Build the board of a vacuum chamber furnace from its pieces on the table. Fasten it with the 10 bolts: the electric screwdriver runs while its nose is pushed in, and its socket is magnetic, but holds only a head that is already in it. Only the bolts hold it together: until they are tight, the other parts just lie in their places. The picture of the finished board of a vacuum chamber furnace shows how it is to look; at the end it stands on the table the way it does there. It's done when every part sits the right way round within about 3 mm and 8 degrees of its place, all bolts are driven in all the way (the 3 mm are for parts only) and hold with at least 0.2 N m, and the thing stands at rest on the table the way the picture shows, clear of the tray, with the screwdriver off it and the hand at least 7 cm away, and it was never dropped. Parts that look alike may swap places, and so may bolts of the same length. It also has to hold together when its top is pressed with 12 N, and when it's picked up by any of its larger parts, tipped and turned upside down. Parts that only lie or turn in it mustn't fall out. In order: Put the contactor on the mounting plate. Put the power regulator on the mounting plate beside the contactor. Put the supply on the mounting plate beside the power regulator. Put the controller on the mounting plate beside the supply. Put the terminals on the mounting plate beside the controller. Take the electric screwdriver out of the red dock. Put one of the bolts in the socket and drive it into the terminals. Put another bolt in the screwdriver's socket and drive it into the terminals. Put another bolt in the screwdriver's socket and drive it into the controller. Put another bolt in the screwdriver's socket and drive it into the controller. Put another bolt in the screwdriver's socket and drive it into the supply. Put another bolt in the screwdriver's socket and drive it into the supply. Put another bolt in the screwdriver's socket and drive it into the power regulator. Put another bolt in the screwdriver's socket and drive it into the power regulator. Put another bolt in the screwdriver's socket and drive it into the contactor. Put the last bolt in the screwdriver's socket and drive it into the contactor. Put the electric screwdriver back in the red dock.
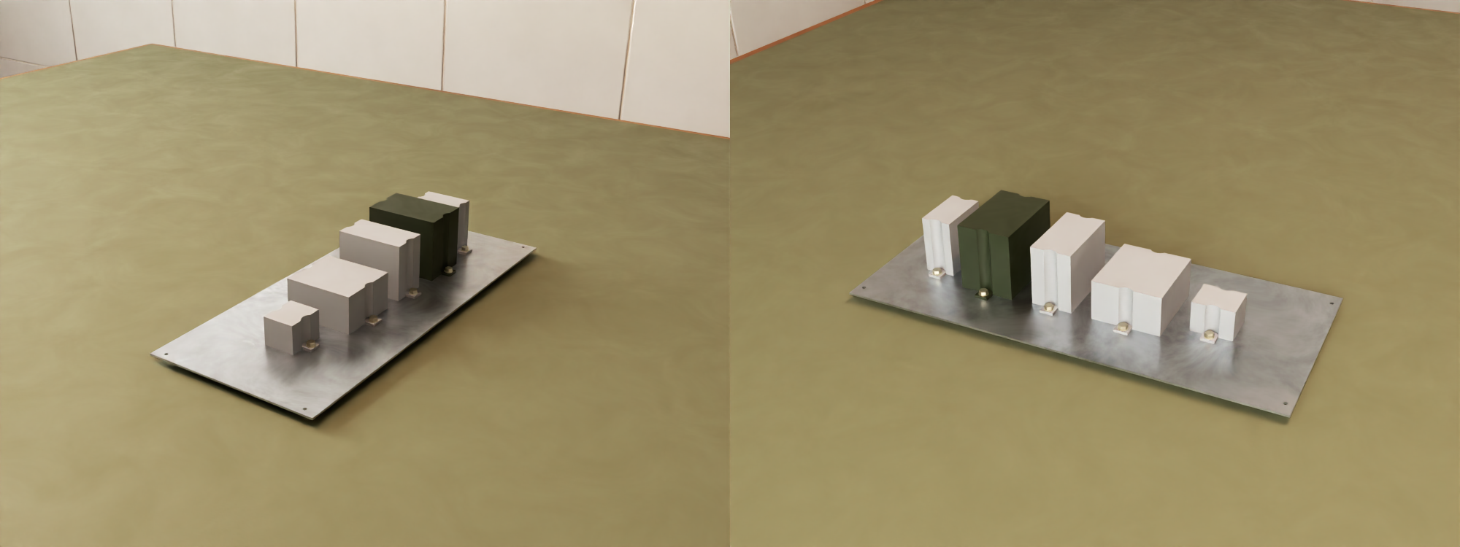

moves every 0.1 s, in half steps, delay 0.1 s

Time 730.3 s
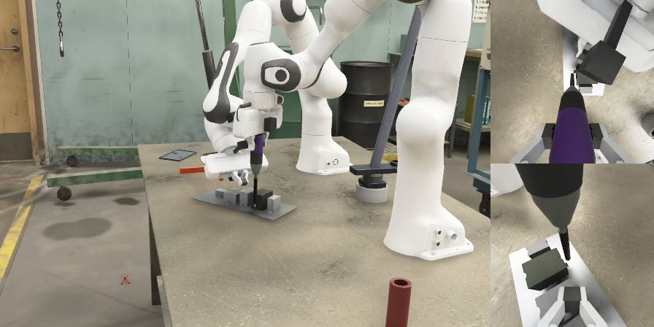C516 R500630639536557426410502457000e524501721 L508598627499600500557500582037e598484581

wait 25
L502500504
L503502508
L503506510
L501506508
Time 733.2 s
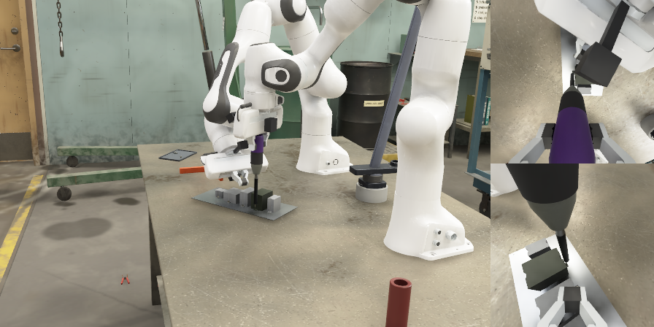C516 R500630639536557426410502457000e524501721 L509599629499600500557501582037e597484582

L502506504
L500504500
L500504498
L500504498
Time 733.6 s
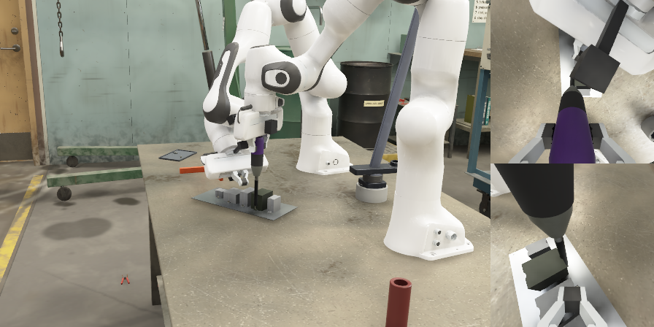C516 R500630639536557426410502457000e524501721 L509601629499600500557500582037e597484582

L500504500
L500506498
L500506498
L500506498
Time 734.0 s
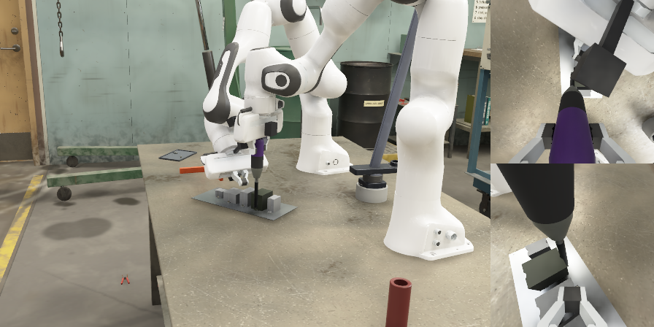C516 R500630639536557426410502457000e524501721 L509602629499600501557500582037e596485583

L502506500498500500500
hold
L502506498
hold
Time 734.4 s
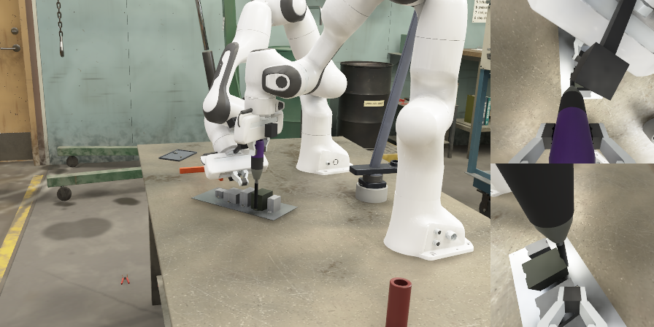C516 R500630639536557426410502457000e524501721 L509603629499600501557500582037e595485583

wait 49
R500504500 L502506498
R498510500 L502508498
R498514500 L502510498
R500512500 L500510498
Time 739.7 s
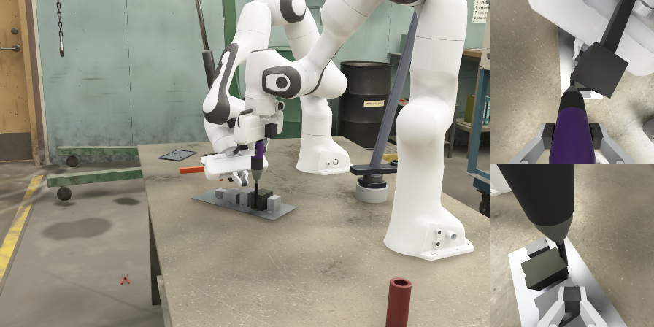C516 R499631639536557426410502457000e523503720 L509603629498600501557500582037e595485583

R502510500
R500508500 L502508500
R500506500
R500506500
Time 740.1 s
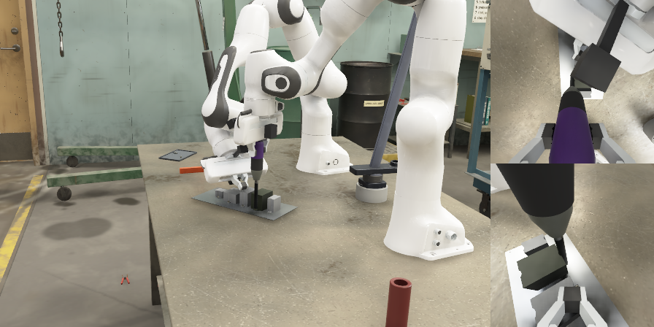C516 R499633639536557426410502457000e521504720 L509603629499600500557501582037e595485583

R502506500 L502510498
R502506500
R502508500
hold
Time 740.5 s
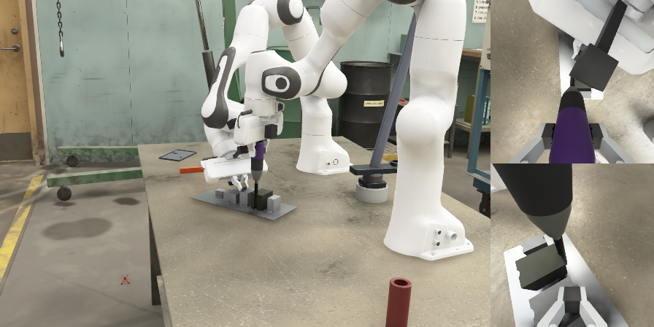C516 R499633639536557426410502457000e521504720 L509603629499600500557501582037e595485583

hold
hold
hold
hold
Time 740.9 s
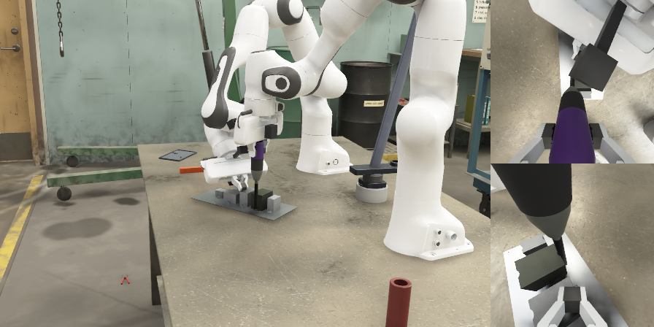C516 R499633639536557426410502457000e521504720 L509603629499600500557501582037e595485583

L500508498
hold
hold
L502508498
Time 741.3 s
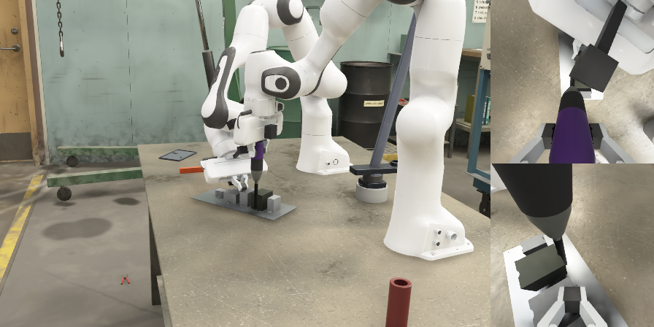C516 R499633639536557426410502457000e521504720 L509603629499600500557500582037e595485583

hold
L502510500
hold
hold
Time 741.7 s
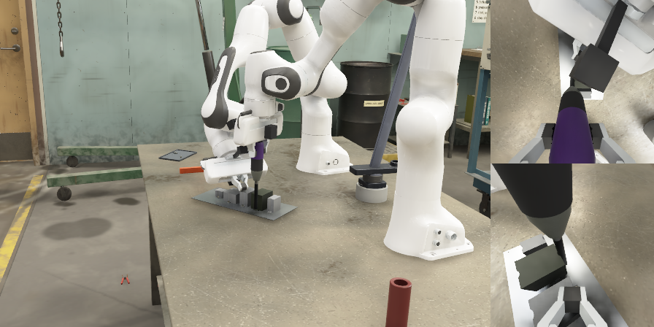C516 R499633639536557426410502457000e521504720 L509604629499600500557501582037e594485584

hold
L500508498
hold
hold
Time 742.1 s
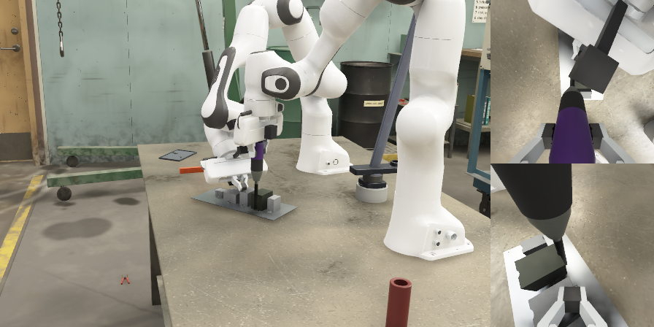C516 R499633639536557426410502457000e521504720 L509604629499600500557500582037e594485584

L502508498
hold
hold
hold
